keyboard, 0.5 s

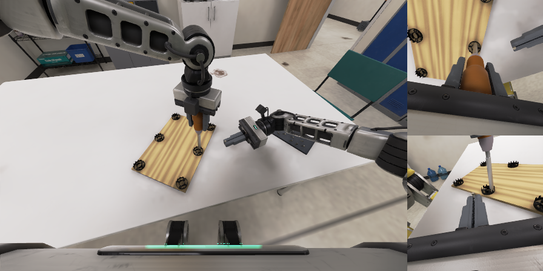R 86 399 280, -92 18 -34, -34 0 94, 2. L -16 309 286, -1 100 -1, 92 0 -40, 37. Base. Head 0 52. Camera 460, 0 79 62, 100 0 0

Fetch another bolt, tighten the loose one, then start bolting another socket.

R> x2 L> f3 x10
